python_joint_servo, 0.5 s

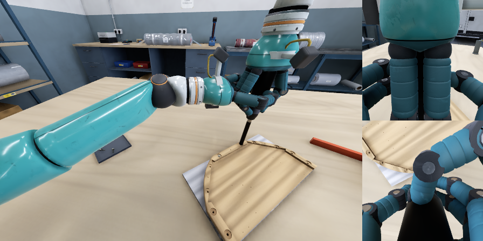R joints 82 40 -69 86 84 -92 -44, 486 -107 149, -5 -4 -100, -26 97 -3, 20, tips 0 -18 145, 12 19 146, -12 18 146. L joints 36 15 -30 87 101 -38 21, 489 -115 193, 26 -97 0, -97 -26 0, 29, tips 0 24 129, 12 -22 130, -12 -21 131. Torso joints 486. Base. Head 12 36. Camera 193 18 298, 79 16 -59, 20 -98 0
right.servo_j([1.432, 0.703, -1.211, 1.493, 1.474, -1.600, -0.766])
right.gripper.move(0.020)
right.move_thumb(0.000, -0.018, 0.145)
right.move_index(0.012, 0.019, 0.146)
right.move_middle(-0.012, 0.018, 0.146)
left.servo_j([0.627, 0.262, -0.524, 1.517, 1.759, -0.655, 0.363])
left.gripper.move(0.029)
left.move_thumb(0.000, 0.024, 0.129)
left.move_index(0.012, -0.022, 0.130)
left.move_middle(-0.012, -0.021, 0.131)
torso.move(0.486)
base.move(0.000, 0.000, 0.000)
head.move(0.205, 0.629)

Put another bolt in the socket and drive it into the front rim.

right.servo_j([1.430, 0.700, -1.213, 1.483, 1.473, -1.598, -0.771])
right.gripper.move(0.005)
right.move_thumb(0.000, -0.006, 0.141)
right.move_index(0.012, 0.007, 0.141)
right.move_middle(-0.012, 0.009, 0.143)
left.servo_j([0.625, 0.260, -0.523, 1.515, 1.759, -0.655, 0.359])
left.gripper.move(0.014)
left.move_thumb(0.000, 0.017, 0.126)
left.move_index(0.012, -0.015, 0.128)
left.move_middle(-0.012, -0.012, 0.127)
head.move(0.204, 0.629)
